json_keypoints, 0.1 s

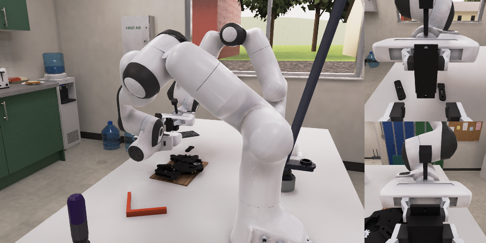R 526 -145 173, 0 100 0, 100 0 0, 31. L 526 -83 145, 0 -100 0, -100 0 0, 45. Camera 18 1080 545, 33 -91 -26, -94 -34 -1
{"right": {"points": [525.3, -264.8, 173.5, 500.0, -144.7, 173.5, 551.2, -144.9, 173.4]}, "left": {"points": [526.0, 37.3, 145.0, 494.0, -82.8, 145.0, 558.5, -82.6, 144.8]}}

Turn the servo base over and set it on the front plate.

{"right": {"points": [525.3, -264.7, 173.6, 502.3, -144.7, 173.6, 548.9, -144.8, 173.5]}, "left": {"points": [525.6, 35.3, 145.0, 493.7, -84.8, 145.0, 558.2, -84.6, 144.9]}}
